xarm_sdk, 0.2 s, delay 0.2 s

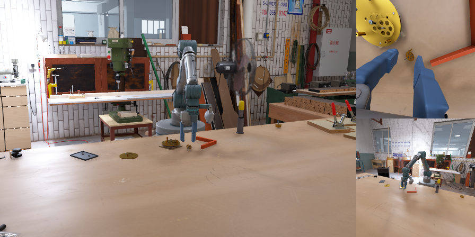R 556 -187 51, 3 -1 -100, 25 97 -1, 41. Base. Camera 2068 -943 534, -89 40 -22, 41 91 1
arm.set_servo_cartesian([556.3, -187.3, 50.5, -179.7, 1.8, 165.5])
arm.set_gripper_position(387)
base.move(0.0, 0.0, 0.0)

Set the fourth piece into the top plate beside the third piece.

arm.set_servo_cartesian([560.5, -183.8, 49.1, -181.3, 3.4, 140.0])
arm.set_gripper_position(359)
base.move(0.0, 0.2, 0.0)
